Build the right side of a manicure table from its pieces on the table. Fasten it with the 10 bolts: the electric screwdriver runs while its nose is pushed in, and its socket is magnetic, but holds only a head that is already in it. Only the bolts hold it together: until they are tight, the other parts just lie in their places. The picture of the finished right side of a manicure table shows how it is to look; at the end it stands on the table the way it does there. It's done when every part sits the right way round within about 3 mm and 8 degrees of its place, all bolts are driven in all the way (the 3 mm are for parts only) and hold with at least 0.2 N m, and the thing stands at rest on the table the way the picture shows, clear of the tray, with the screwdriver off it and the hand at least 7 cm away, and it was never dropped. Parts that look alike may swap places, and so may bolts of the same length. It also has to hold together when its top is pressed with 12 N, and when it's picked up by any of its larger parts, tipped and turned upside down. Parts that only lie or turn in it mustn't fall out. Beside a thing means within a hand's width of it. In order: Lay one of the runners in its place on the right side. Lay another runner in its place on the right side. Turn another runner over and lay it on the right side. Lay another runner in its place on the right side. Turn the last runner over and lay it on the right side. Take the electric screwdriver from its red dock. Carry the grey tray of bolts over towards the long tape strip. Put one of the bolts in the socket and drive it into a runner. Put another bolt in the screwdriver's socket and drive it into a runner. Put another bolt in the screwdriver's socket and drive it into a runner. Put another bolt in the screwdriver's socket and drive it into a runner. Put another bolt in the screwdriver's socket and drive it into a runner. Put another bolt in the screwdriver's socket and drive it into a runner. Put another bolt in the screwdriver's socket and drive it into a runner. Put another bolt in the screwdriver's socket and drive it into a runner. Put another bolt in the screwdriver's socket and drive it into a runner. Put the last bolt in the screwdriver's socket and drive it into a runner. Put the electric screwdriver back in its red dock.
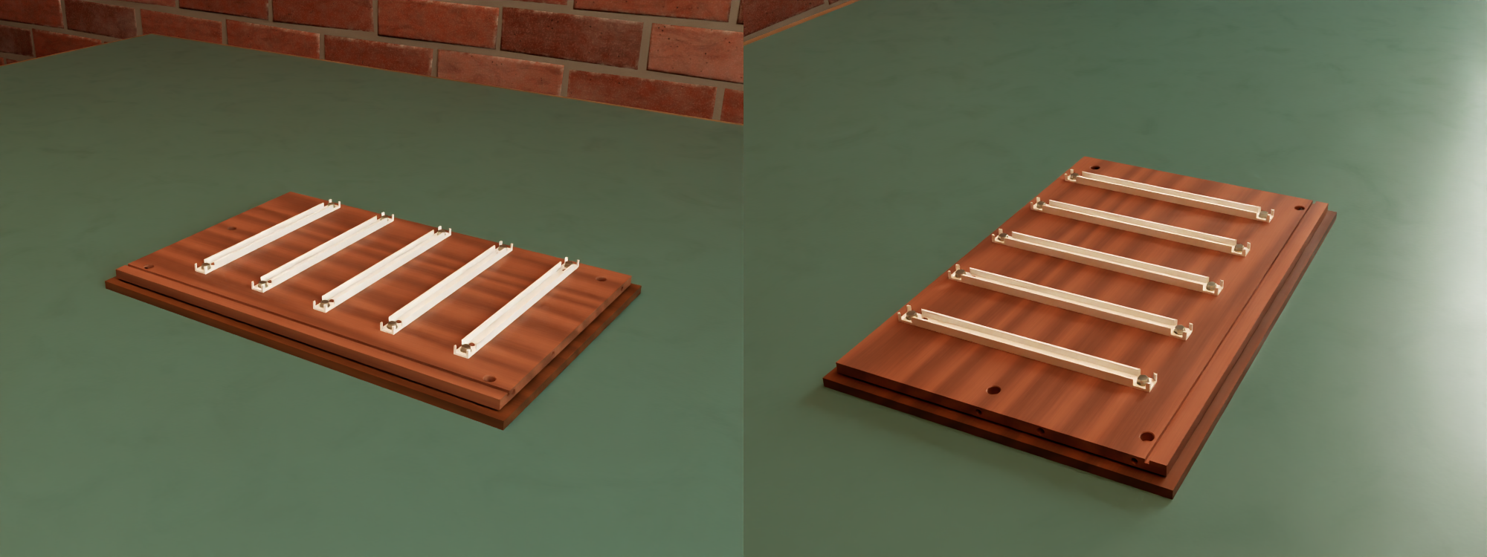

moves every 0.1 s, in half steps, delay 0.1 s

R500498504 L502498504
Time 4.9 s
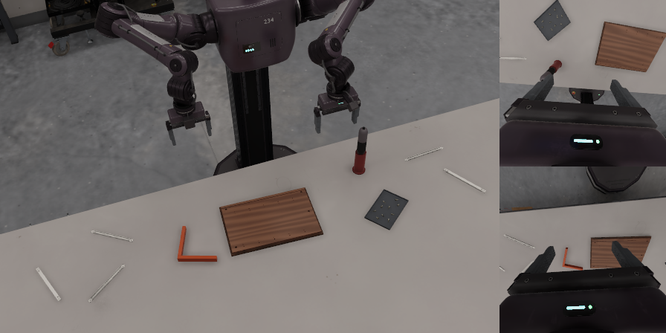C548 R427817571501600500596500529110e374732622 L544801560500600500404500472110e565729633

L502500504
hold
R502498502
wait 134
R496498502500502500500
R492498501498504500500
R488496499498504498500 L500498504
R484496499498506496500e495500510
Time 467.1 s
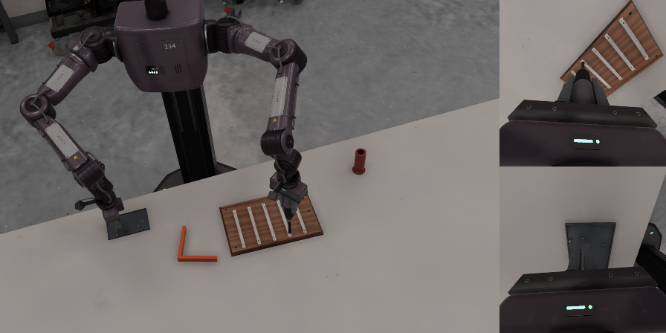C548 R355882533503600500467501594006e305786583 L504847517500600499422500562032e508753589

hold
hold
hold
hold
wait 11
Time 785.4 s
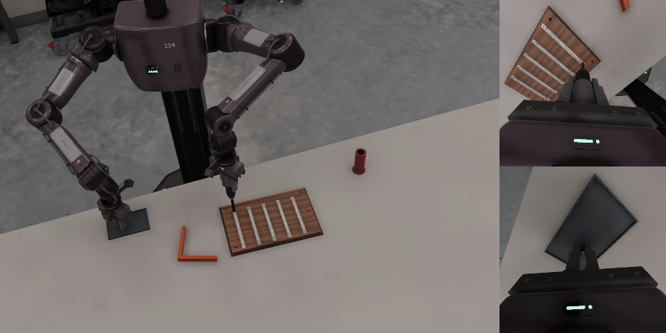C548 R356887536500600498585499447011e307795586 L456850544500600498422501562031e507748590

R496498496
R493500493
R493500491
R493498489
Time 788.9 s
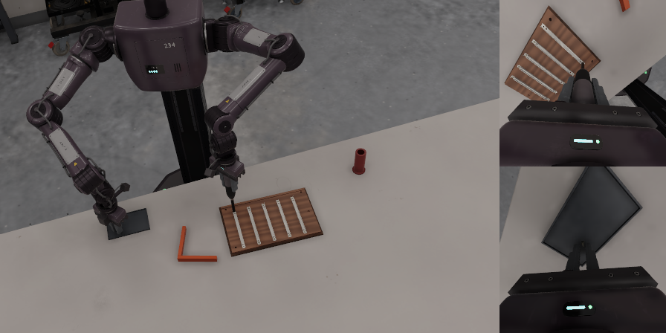C548 R354887532499600498585499447011e307795585 L456850544499600498422501562031e507748589

hold
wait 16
R502498502
R502494500 L500506502
R500484500
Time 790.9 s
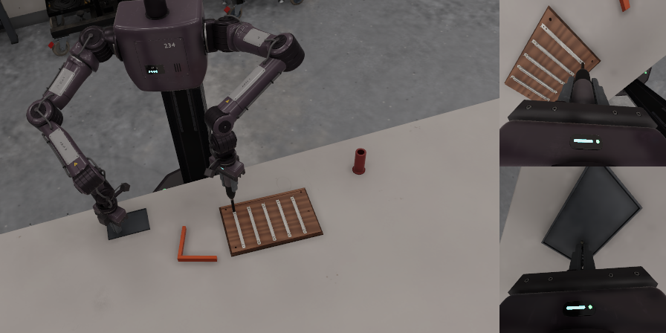C548 R354887532499600498585500447002e308795585 L456850544500600498422501562031e507748589

R500472502500498500500 L500508502
R502466504498490498500 L498510502
R506466505498480496500 L498510502
R513474507495464492500e486484503 L498510504
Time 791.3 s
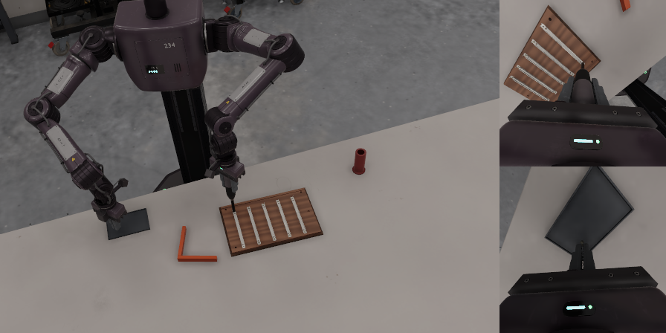C548 R354881532500600497588498452002e306793585 L456851544499600499422500562031e507748589

R521482506491448491500
R523490506489438489500
R525494508487434487500
R527496508483432489500
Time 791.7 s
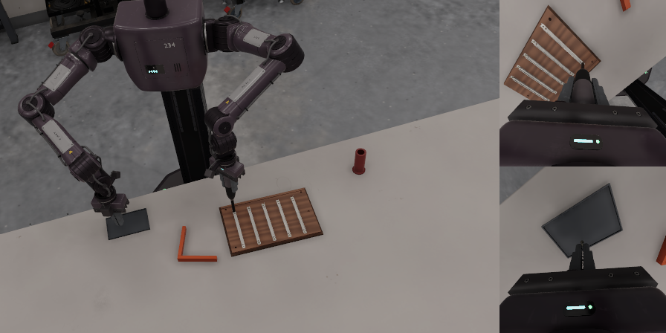C548 R359878533510599492599489492002e302790587 L456851544500600498422501562031e507748589

R527496508479430490500
R527494508477430492500e479490514
R527494508475430492500
R527494506473432494500
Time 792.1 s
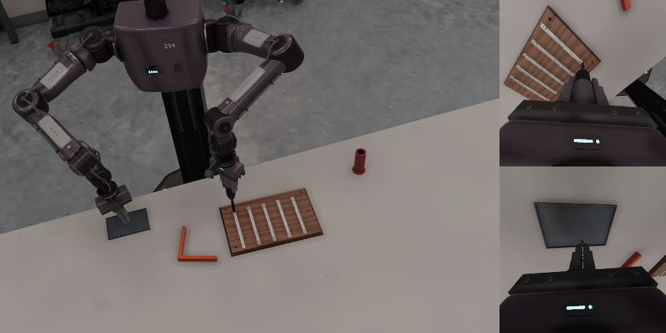C548 R364877534523596485587486546002e296789592 L456851544500600498422501562031e507749589

R527494508471434494500
R527494510470434496500
R525494508466434497500e487492513
R525494508464436499500
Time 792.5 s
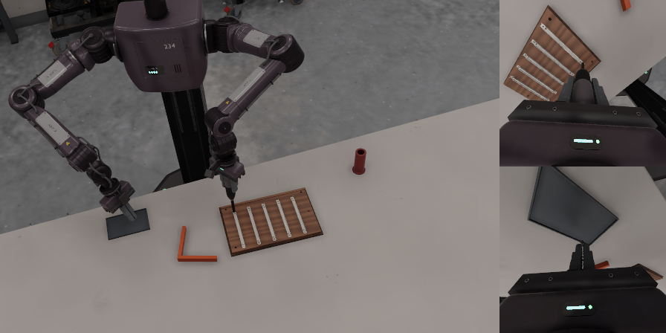C548 R370876536536591479552499585002e292788595 L456851544500600498422501562031e507749589

R525492508462436499500
R525494508460438501500
R527496508458440501500
R525494508456440502500
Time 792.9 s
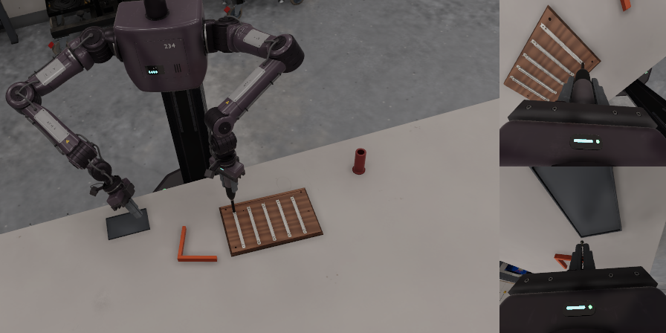C548 R376874537547584473507527596002e289786599 L456851544500600498422501562031e507749589

R525492510454442504500
R525492510452444504500e496496504
R525494510450446506500
R527492508448448506500
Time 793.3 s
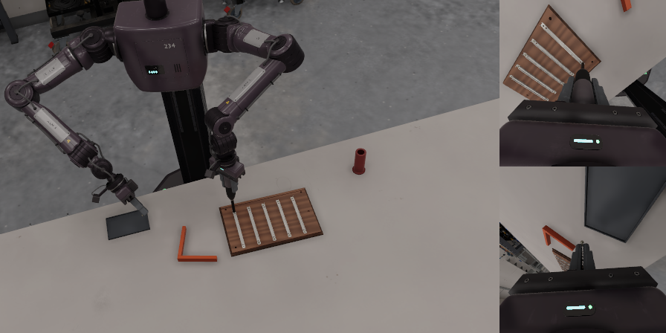C548 R381873539558575468466558574002e288786601 L456851544500600498421501562031e507749589

R527492510446450506500
R525492508445452509500
R523492506445452511500
R523494508443454511500
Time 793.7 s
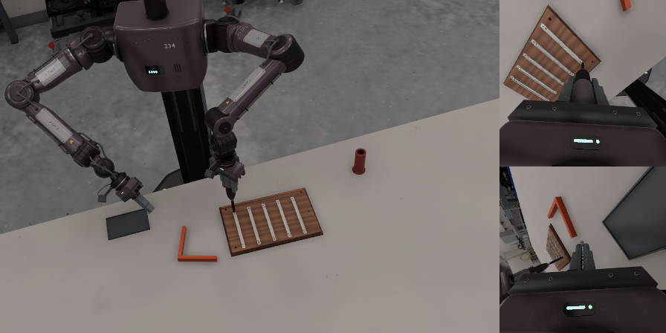C548 R387871540567564463441577527002e287787603 L456851544500600498422501562031e507749589

R525492508441458509500
R525492510439460511500e507506491
R525492510437462513500
R525490508437464513500
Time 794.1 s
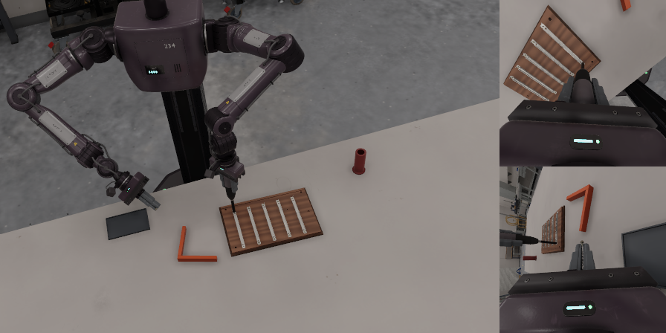C548 R392870542575552459435570471002e288788602 L456851544500600498422501562031e507749589

R523492510437466513500
R523490510435468513500
R523490508435472513500
R527494506439476513500
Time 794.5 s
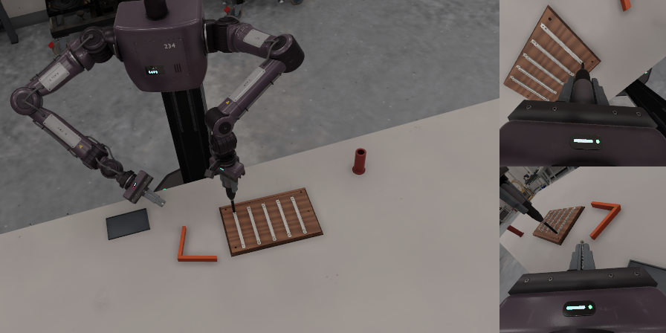C548 R398868544581539456442537428002e290791601 L456851544500600498422501562031e507749589

R534496501447480512500e528518476
R538500495459486509500
R537504487474492504500
R531508489488496503500
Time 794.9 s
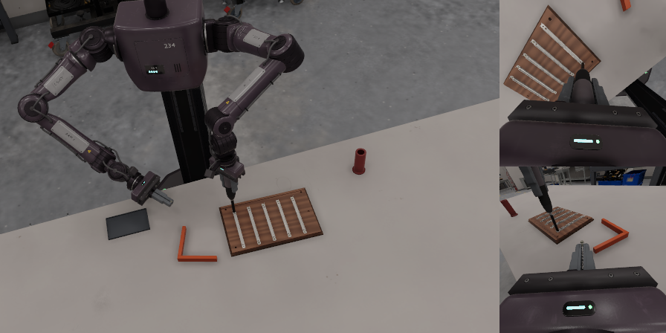C548 R405868543584529454451504413002e295795596 L456851544500600498422501562031e507749589

R523504492
R514502495
R506500500500500500500
hold
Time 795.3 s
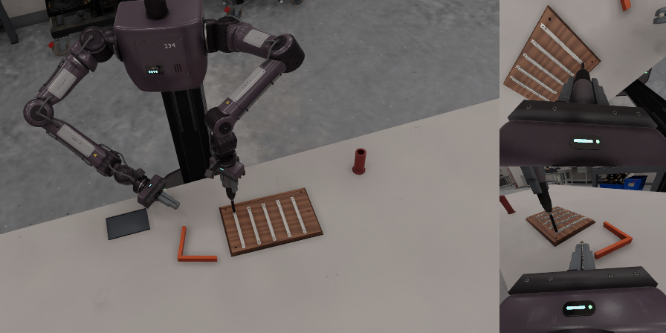C548 R410869541584528454452500412002e299798594 L456851544499600498422501562031e507749589

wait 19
L500504502
L496502502500500498500
L492502503500500494500
L484502503501500488500
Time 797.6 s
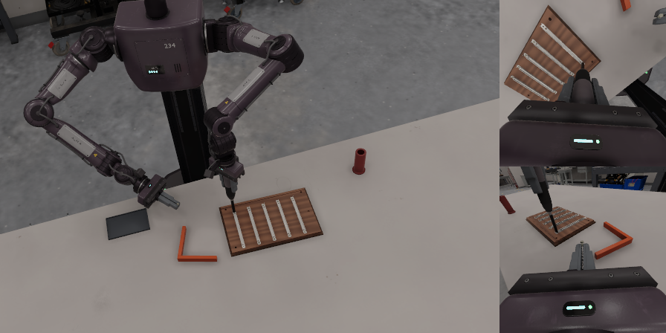C548 R410869542584528454452500412002e299798593 L456851544501600498422502562031e506748589

L478502502501500484500
L474504500500502478500
L472508500502500476500
L470508500502500476500
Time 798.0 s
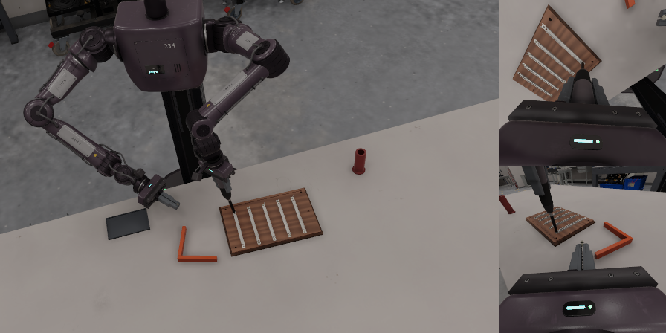C548 R410869541584528454452500412002e299798593 L451851544516599500423513563031e495747582

L470508502502500476500e405496468
L474510502500500478500e400490476
R500498502 L476508502500500480500
L480502502501500484500e429506488
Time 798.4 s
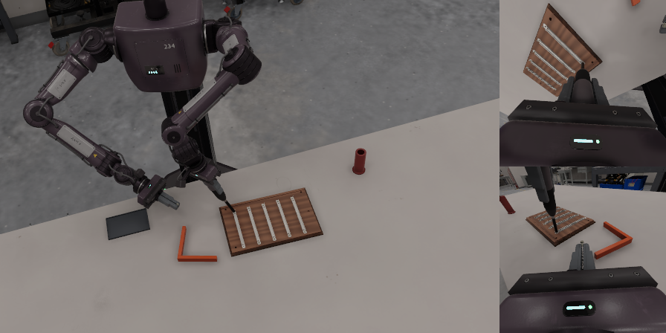C548 R409869541584528454452500412002e299798593 L444852543535594501427527563031e475746575

L484496501501500490500
L484476501500500500500e474478506
L482456501499500510500
L472438500498500522500
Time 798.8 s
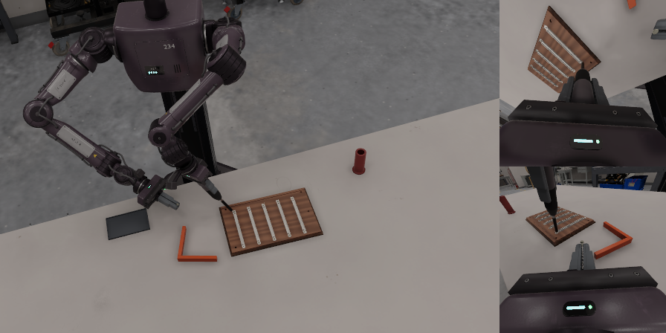C548 R409869541584528454452500412002e299798594 L440850543539592501428530563031e464744574

L462428499498500530500e550460522
L454424498497500536500
L446424496497500538500
L438432497499500532500
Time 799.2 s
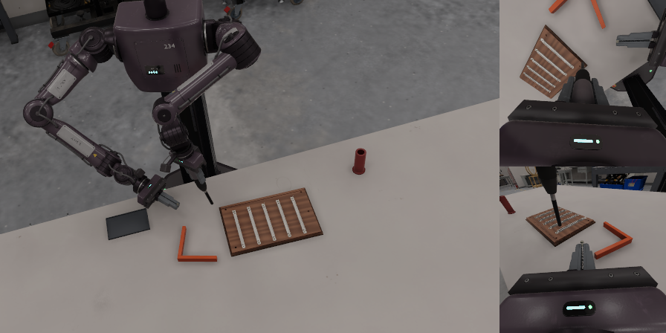C548 R409869541584528454452500412002e299798594 L430834542516599499423513562031e475735579

L430448498498500524500e500490504
L428470498499500516500
L434490499
L452504500
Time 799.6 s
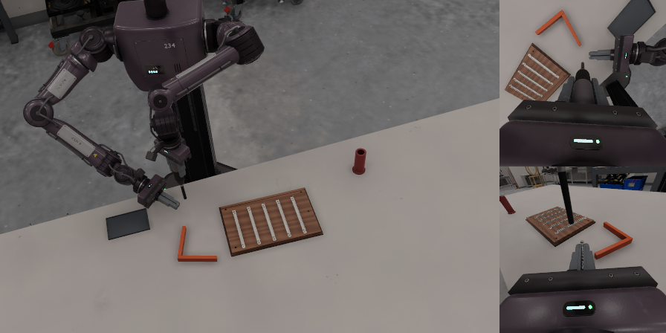C548 R409869541584528454452500412002e299798593 L415825541499600499422500563031e477733581

L472510500
L488510503498500502500
L500506502
L504504502
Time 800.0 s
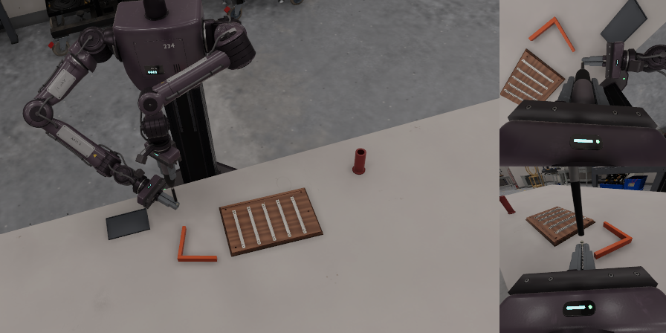C548 R409869541584528454452500412002e299798593 L409827541499600498422500563031e472735579

L502502502
L502500504
hold
hold
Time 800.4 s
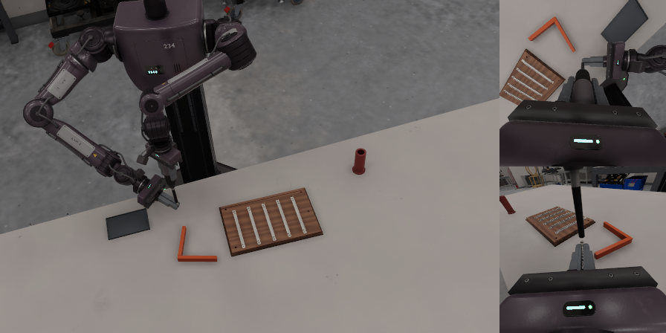C548 R409869541584528454452500412002e299798593 L409828541499600498422500563031e472735578

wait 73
L502498502
hold
L502502502
L502504504
L502506504
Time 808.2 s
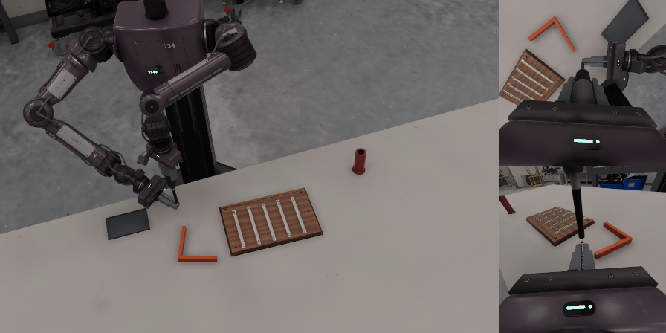C548 R409869541584528454452500412002e299798593 L409829541499600498422500563031e472736578

L502506502
L500506500
L500504502
R500498502 L502502504
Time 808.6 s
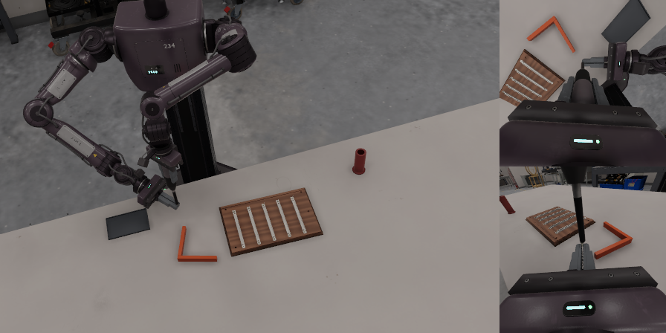C548 R409869541584528454452500412002e299798593 L409831541499600498422500563031e472737578

hold
hold
hold
hold
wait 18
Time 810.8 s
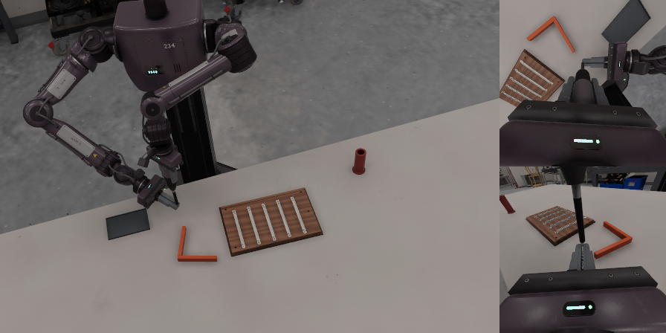C548 R409869541584529454452500412002e299798593 L409831541499600498422500563031e472737578

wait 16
L504498504
L504496504e494494502
L504494504
L502496504
hold
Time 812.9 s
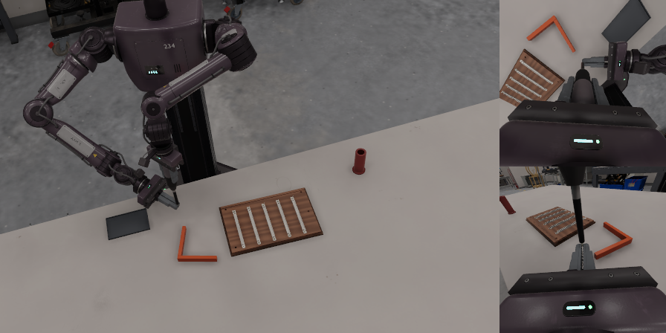C548 R409869541584528454452500412002e299798594 L410831541499600498422500563031e472736578

L500498504502500498500
L500498504
L500498506
hold
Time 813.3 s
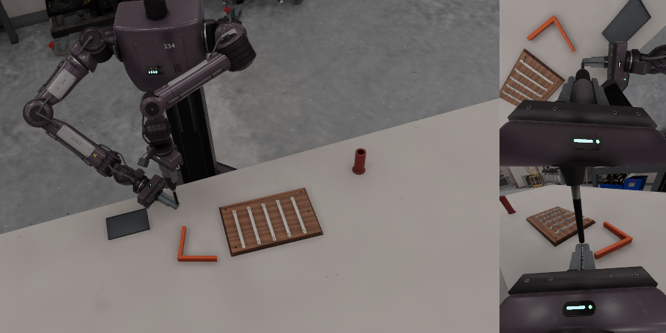C548 R409869541584528454452500412002e299798594 L409831541499600498422500563031e471736578

L504500504
L504500504502506500500
L504500504502516500500
L502498504500524500500
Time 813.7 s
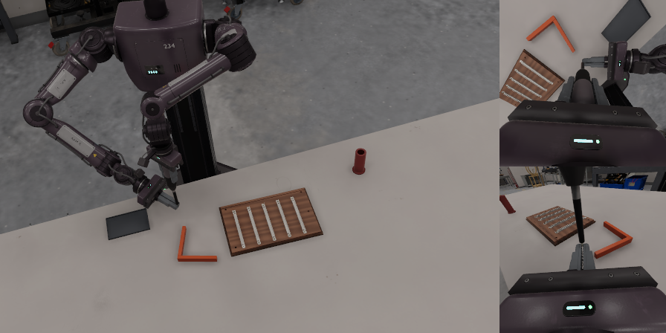C548 R409869542584529454452500412002e299798594 L409831541499600498423500564031e472736578

L502498504500528498500
L502498504502528498500
L502500502502526500500
L502500504500526500500
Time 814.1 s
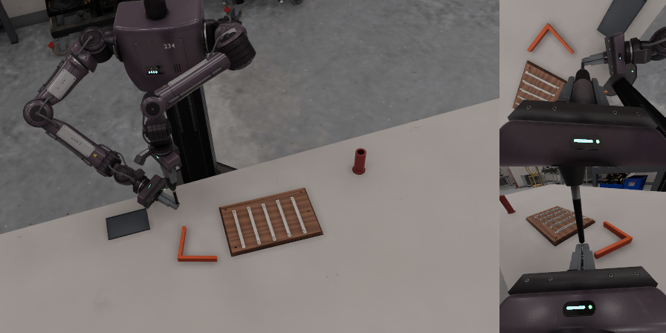C548 R409869541584529454452500412002e299798594 L409831541499600498438501578031e471735578

L504498504500526498500
L504498504502528498500
L502498504502528500500e490492503
L502498504500526500500
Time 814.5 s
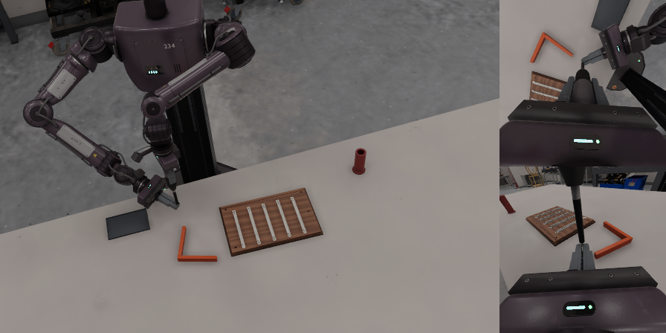C548 R409869541584529454452500412002e299798593 L409831541498600499455500589031e471734579

L502498504500526498500
L502498504500526498500
L502500504500526500500
L502500504502526500500
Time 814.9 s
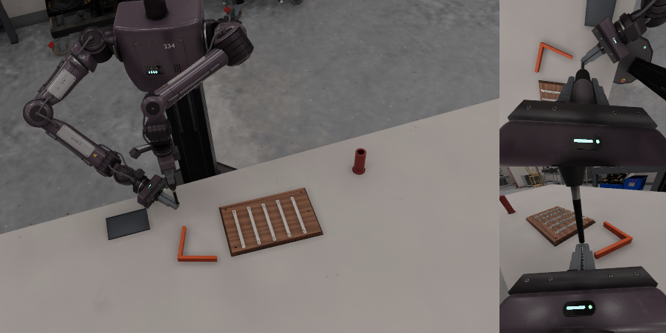C548 R409869541584529454452500412002e299798594 L409831541498600499475501597031e470732580

L502498504502526498500
L502498504500526498500
L502498504500528500500e490492503
L502498504502528500500
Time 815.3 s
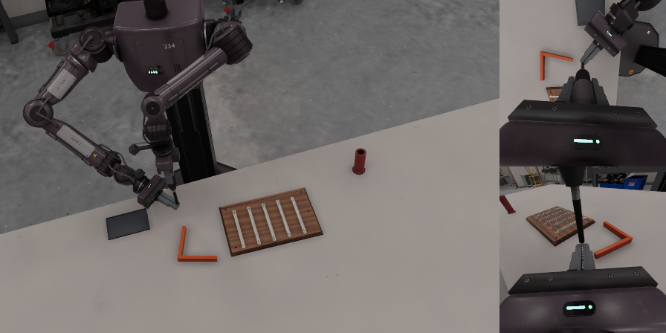C548 R409869541584529454452500412002e299798594 L409831541498600499495501600031e469731580

L502498504502526500500
L502500504500526500500
L502498502500526500500
L504498502
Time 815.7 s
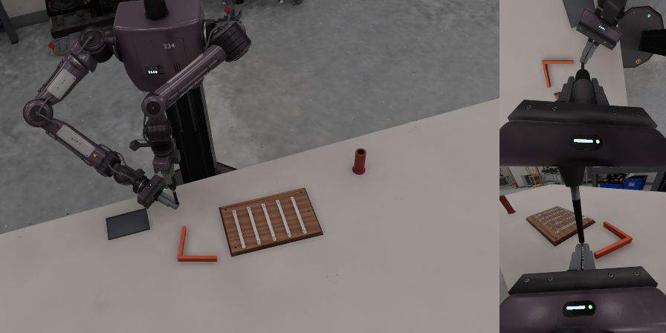C548 R409869541584529454452500412002e299798594 L409831541498600499516501599031e468729581

L502498502502490500500
L502498504500482498500
L502498504500496498500
L502498502500506500500
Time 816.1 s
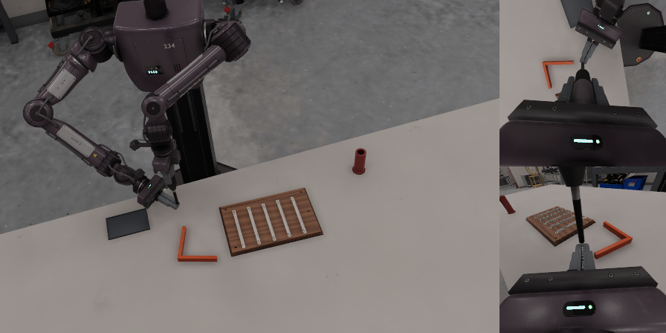C548 R409869541584529454452500412002e299798593 L409831541498600500516501599031e468729581

L502498502
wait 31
L502496502
hold
hold
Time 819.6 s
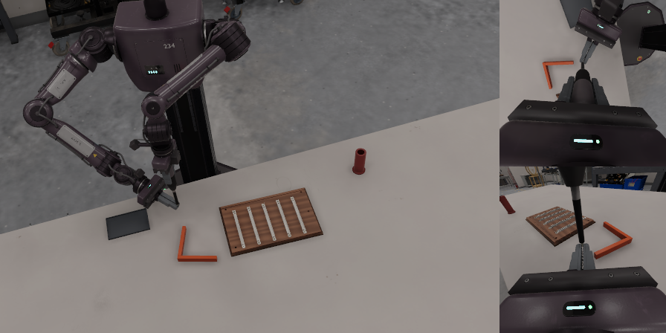C548 R409869541584528454452500412002e299798594 L409831541498600500518500598031e468729581

L502496504
hold
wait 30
L502500502
L502502502
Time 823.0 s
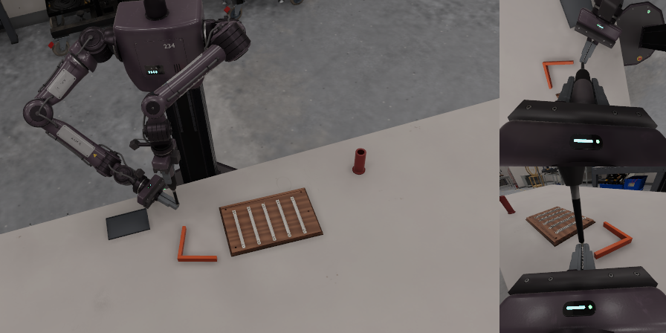C548 R409869541584528454452500412002e299798594 L409831541498600500518501598031e468729581

L502500502500490500500
L502498504500478500500e496504498
L502498504500474500500
L502498504500474500500
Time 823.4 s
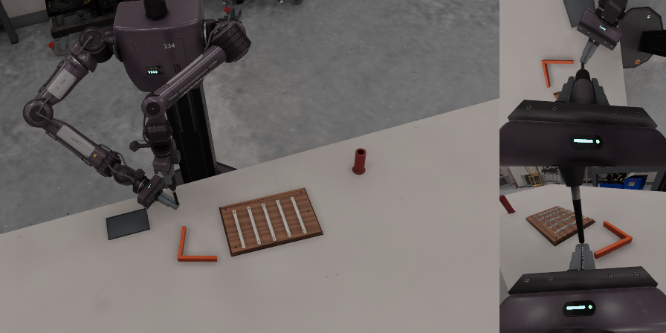C548 R409869541584529454452500412002e299798594 L409832541498600500510500600031e468730581

L502500504500474500500
L502500504500474500500
L502498504500472500500
L502498504500472500500
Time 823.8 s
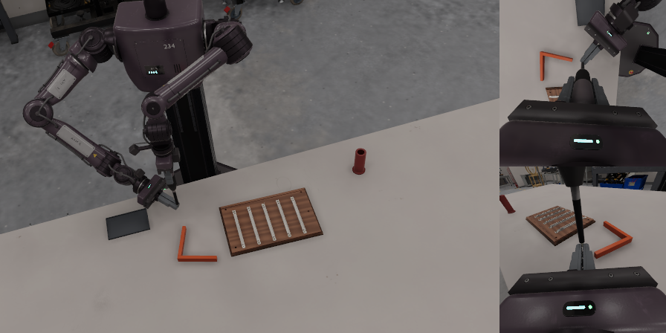C548 R409869541584529454452500412002e299798594 L409832541498600499490501599031e469731580

L502500504500474500500
L502500504502474500500
L502500502502474500500e496506496
L502498502500474500500
